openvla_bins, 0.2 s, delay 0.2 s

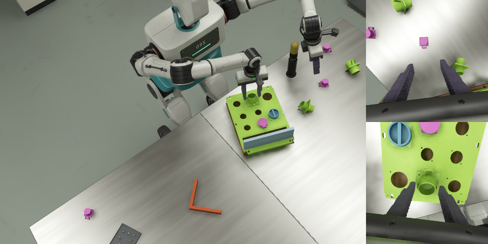R 308 -121 1898, 14 52 84, -98 21 3, 54. L 565 -245 1822, 29 49 82, 8 84 -53, 61. Base. Camera 1663, -14 -52 -85

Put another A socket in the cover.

105 142 121 126 118 121 88 115 147 135 133 175 151 97 128 128 128
